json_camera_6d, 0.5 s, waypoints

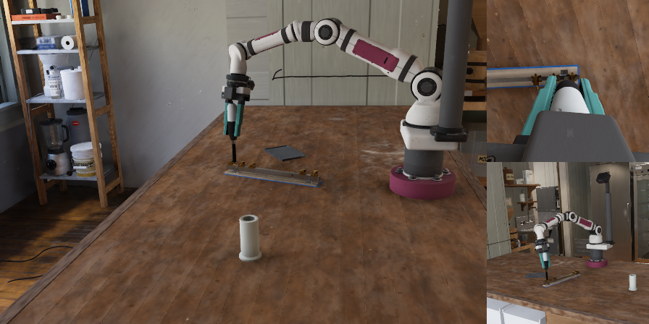R -35 -93 1524, -11 99 10, -81 -15 57, 30. Camera 516, -4 -95 -31
{"arm": {"position": [-0.035, -0.093, 1.524], "rotation": [-0.574, 0.022, -0.818, -0.811, -0.148, 0.566], "gripper": 0.030}}

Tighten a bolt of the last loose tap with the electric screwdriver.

{"arm": {"position": [-0.036, -0.092, 1.524], "rotation": [-0.572, 0.017, -0.820, -0.813, -0.148, 0.564], "gripper": 0.000}}
